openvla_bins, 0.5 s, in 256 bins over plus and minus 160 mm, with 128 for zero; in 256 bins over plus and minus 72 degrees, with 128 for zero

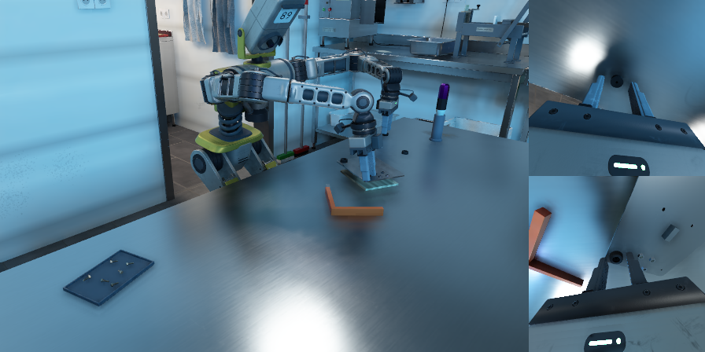R 295 -5 1186, 17 95 28, 57 -33 76, 33. L 481 -186 1655, 0 92 40, -51 35 -79, 44. Base. Camera 521, 0 -92 -40

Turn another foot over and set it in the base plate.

128 128 128 128 128 128 77 128 137 132 128 128 128 84 128 128 128
